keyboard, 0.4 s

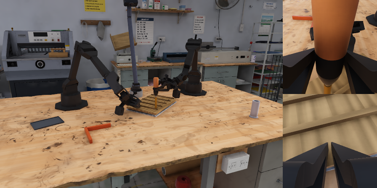R -14 434 1160, 52 67 53, 71 0 -71, 4. L 88 322 1152, -87 32 -37, -40 0 92, 30. Camera 1230, 0 29 96, 100 -1 0

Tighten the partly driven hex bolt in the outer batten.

L> f2 x10
